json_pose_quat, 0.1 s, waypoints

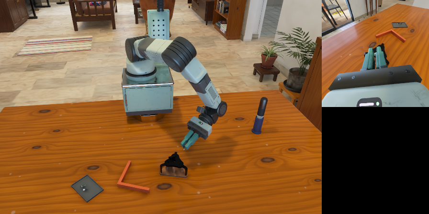R 422 131 116, 59 -71 -39, -71 -68 16, 11. Camera 1198 -44 817, -83 8 -55, 10 99 -1
{"arm": {"position": [0.422, 0.131, 0.116], "rotation": [0.277, 0.781, -0.287, 0.480], "gripper": 0.011}}

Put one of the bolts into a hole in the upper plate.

{"arm": {"position": [0.422, 0.151, 0.108], "rotation": [0.254, 0.736, -0.336, 0.530], "gripper": 0.000}}
